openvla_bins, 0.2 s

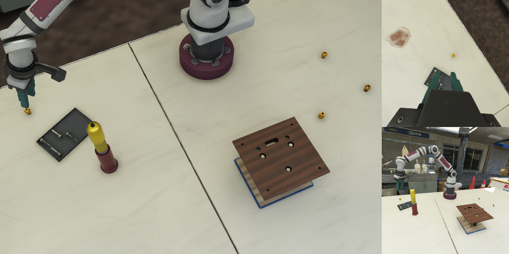R -412 -74 1017, -27 42 87, 23 -85 48, 26. Camera 1005, 0 -49 -87

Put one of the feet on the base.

110 129 158 128 135 134 82
